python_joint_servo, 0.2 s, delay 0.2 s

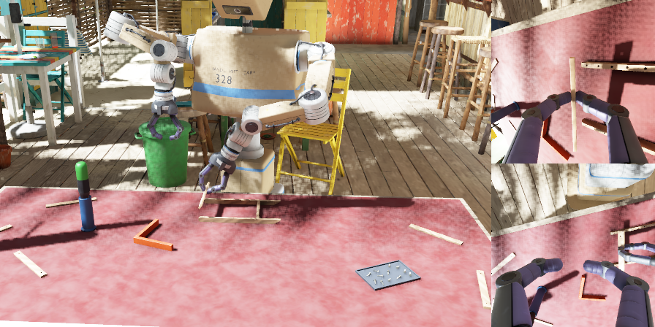R joints 116 23 -113 116 -69 15 90, 347 -189 221, 0 0 -100, 0 100 0, 27, tips 0 -22 130, 0 21 130. L joints 71 12 -97 89 -46 -17 81, 380 -28 70, 13 -49 -86, -23 83 -51, 0, tips 0 9 143, 0 -7 143. Torso joints 525. Base. Camera 1901 614 828, -88 -29 -37, -31 95 0
right.servo_j([2.029, 0.410, -1.977, 2.022, -1.199, 0.269, 1.578])
right.gripper.move(0.027)
right.move_thumb(0.000, -0.022, 0.130)
right.move_index(0.000, 0.021, 0.130)
left.servo_j([1.240, 0.215, -1.687, 1.557, -0.812, -0.298, 1.410])
left.gripper.move(0.000)
left.move_thumb(0.000, 0.009, 0.143)
left.move_index(0.000, -0.007, 0.143)
torso.move(0.525)
base.move(0.000, 0.000, 0.000)

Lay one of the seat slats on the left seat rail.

right.servo_j([2.029, 0.410, -1.977, 2.021, -1.198, 0.270, 1.577])
left.servo_j([1.222, 0.179, -1.700, 1.491, -0.799, -0.292, 1.384])
left.move_thumb(0.000, -0.007, 0.135)
left.move_index(0.000, 0.017, 0.129)
